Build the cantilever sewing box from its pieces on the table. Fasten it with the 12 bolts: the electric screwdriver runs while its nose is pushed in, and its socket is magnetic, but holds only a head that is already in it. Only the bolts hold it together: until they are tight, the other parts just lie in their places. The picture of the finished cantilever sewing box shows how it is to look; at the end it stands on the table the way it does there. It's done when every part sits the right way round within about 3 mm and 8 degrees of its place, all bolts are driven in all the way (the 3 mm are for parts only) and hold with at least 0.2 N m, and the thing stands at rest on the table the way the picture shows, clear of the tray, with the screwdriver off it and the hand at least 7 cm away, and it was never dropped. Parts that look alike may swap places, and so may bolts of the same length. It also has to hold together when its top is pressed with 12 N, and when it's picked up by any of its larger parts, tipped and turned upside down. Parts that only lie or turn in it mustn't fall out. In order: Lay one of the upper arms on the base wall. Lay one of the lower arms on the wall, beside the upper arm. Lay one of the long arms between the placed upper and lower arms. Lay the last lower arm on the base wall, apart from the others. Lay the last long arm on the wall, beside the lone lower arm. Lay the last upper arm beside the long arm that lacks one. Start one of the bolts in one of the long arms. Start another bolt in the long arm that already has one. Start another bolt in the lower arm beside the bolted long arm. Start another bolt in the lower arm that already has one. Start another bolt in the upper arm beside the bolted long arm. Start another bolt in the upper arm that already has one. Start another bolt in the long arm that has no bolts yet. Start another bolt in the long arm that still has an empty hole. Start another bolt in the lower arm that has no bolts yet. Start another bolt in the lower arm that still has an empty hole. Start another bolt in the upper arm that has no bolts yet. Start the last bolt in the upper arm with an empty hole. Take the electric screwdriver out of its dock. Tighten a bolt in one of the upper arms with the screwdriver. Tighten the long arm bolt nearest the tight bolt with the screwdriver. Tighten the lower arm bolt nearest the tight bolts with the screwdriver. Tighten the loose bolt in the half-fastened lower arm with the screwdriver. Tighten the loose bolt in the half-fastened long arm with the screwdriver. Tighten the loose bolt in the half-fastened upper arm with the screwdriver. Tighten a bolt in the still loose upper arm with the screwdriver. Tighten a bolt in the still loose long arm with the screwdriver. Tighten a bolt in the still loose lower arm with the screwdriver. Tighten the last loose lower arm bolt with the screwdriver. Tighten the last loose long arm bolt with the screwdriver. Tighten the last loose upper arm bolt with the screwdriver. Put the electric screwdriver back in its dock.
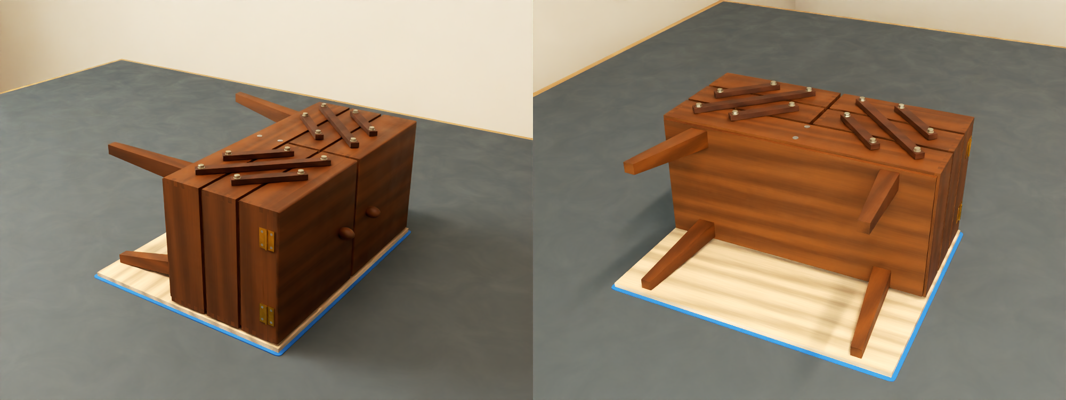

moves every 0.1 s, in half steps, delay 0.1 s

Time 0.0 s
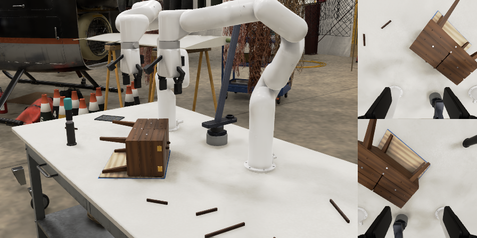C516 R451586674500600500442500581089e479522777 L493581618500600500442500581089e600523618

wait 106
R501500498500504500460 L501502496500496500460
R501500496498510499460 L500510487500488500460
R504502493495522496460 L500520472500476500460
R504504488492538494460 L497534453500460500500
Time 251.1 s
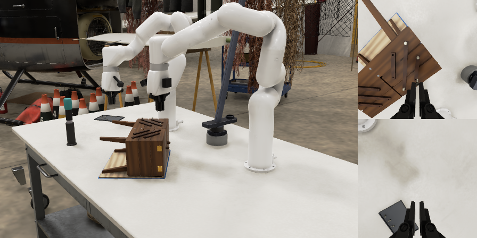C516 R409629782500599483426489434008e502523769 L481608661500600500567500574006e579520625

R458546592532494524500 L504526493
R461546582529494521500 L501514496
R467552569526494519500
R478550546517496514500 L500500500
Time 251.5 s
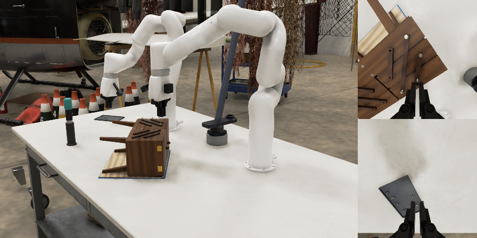C516 R401639800486599503430492429008e491521768 L482613659500600500565500576006e578520625

R491550521509498508500
R497538503
R501526498
R500512500
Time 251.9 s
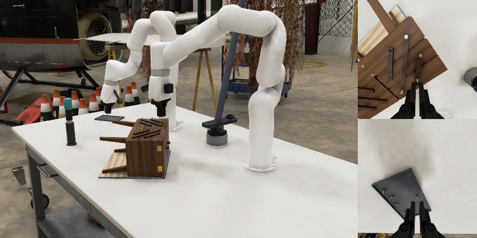C516 R399648804481598509432493427008e478521767 L482613659500600500565500576006e579520625

hold
hold
hold
hold
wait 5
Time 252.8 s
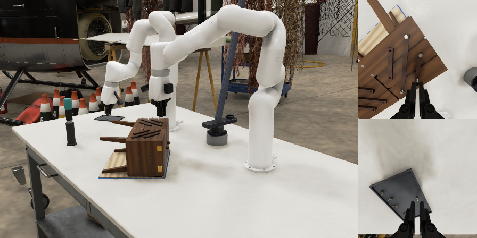C516 R399649804481598509432493427008e477521767 L482613659500600500565500576006e579520625

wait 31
R494504501500498503500 L504502495
R489510504503496505500 L509506492
R487516510505492507500 L513510487
R483516515506490508500 L513510487
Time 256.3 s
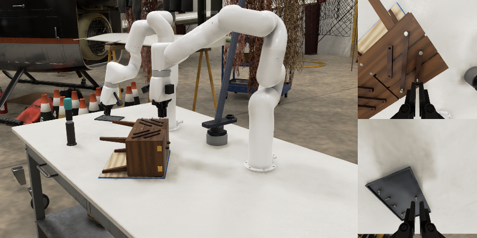C516 R397650805478597510433493426008e474521766 L483614658500600500565500576006e579520625

R483516515508490509500 L509512489
R486516511508492506500 L505512494
R494516508506496505500 L501510498
R493512505505498504500 L500506500
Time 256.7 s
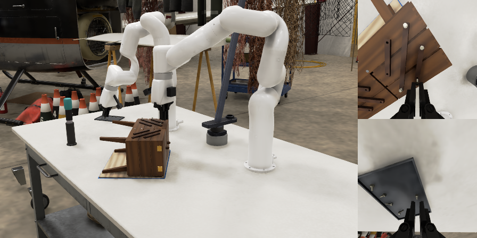C516 R394653808473595512439493421008e466523764 L485616656500600500565500576006e581520624

R500512503 L499502502
R499510502 L497502500
R500508500500500500500 L497502500
R498508499
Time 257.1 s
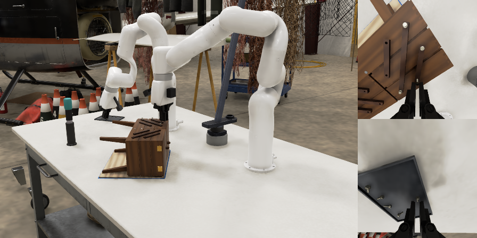C516 R394656808471595514440493421008e462524765 L485617656500600500565500576006e580520624

hold
R500506500 L498500499
L501500498
L503500500
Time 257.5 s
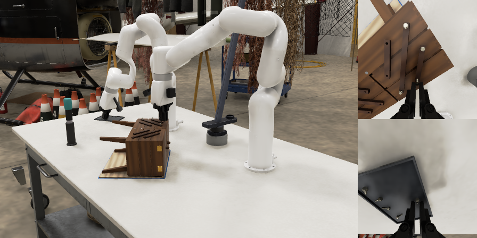C516 R394656808471595514440493421008e460524765 L484617656500600500565500576006e580520625

L503500503
hold
L500502500
hold
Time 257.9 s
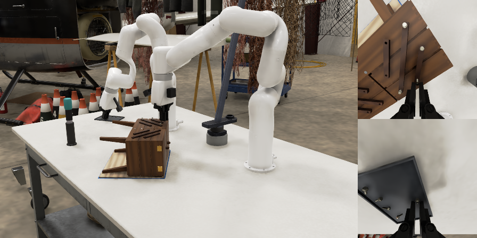C516 R394656808471595514440493421008e460524765 L485617657500600500565500576006e580520624

L501504498
hold
L500502500
hold
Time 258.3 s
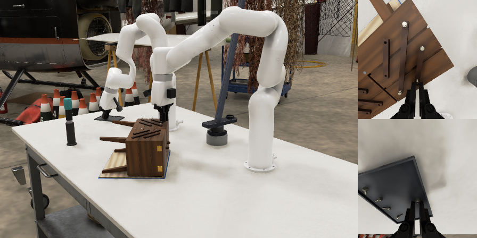C516 R394656808471595514440493421008e460524765 L485617656500600500565500576006e580520624

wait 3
R500502500500500500492
L500502500
hold
L503504500
L500504500
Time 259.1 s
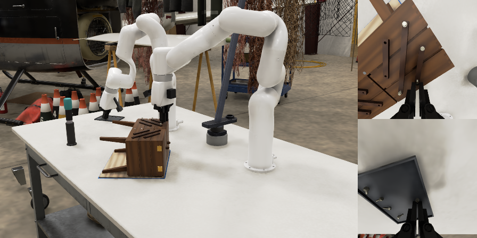C516 R394656808472595514439493421003e460524766 L485618656500600500565500576006e580520625

hold
hold
hold
R500502497 L501500498
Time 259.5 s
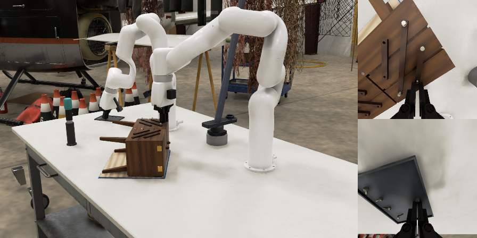C516 R394656808471595514439493421002e460524766 L485618656500600500565500576006e580520625

L503502500
hold
L500502500
R500500497 L498502499
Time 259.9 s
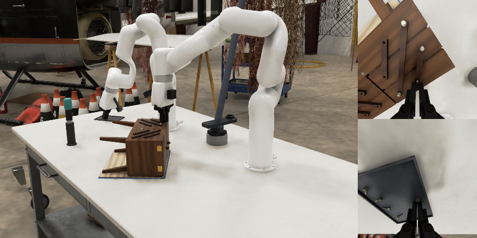C516 R394656808471595514439493421002e460524766 L485618656500600500565500576006e580520625

R498488499
R500476500 L501502498
R499462502 L503502500
R500456500 L503502503
